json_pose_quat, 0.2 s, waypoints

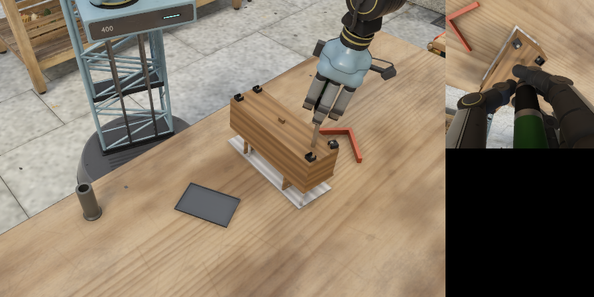R 788 307 1038, -12 -14 -98, 72 -70 1, 24, tips 0 -16 176, 30 -4 174, 0 32 179, -30 -4 174. Base. Camera 1377 -184 1638, -65 28 -71, 39 92 0
{"arm": {"position": [0.788, 0.307, 1.038], "rotation": [0.043, 0.917, 0.387, -0.085], "gripper": 0.024, "thumb": [0.000, -0.016, 0.176], "index": [0.030, -0.004, 0.174], "middle": [0.000, 0.032, 0.179], "ring": [-0.030, -0.004, 0.174]}, "base": [0.000, 0.000, 0.000]}

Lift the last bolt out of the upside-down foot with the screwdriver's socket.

{"arm": {"position": [0.787, 0.307, 1.035], "rotation": [0.042, 0.917, 0.388, -0.086], "gripper": 0.009, "thumb": [0.000, -0.002, 0.170], "index": [0.030, -0.004, 0.173], "middle": [0.000, 0.008, 0.172]}}
